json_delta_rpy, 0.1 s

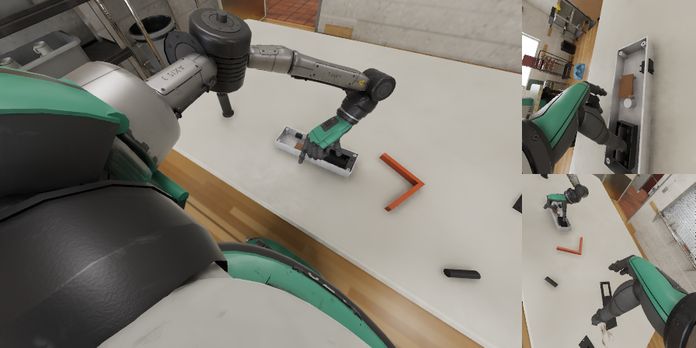R 404 -408 317, 0 0 -100, 76 65 0, 96, tips 15 -12 123, 21 102 125, 4 106 125, -13 106 121, -28 104 102. L 451 102 36, -16 -23 -96, 68 -73 6, 72, tips 15 12 123, 16 -106 124, 6 -44 74, -10 -40 66, -22 -39 59. Base. Head 35 54. Camera 122 42 493, 35 34 -87, 57 -82 -9

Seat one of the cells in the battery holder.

{}
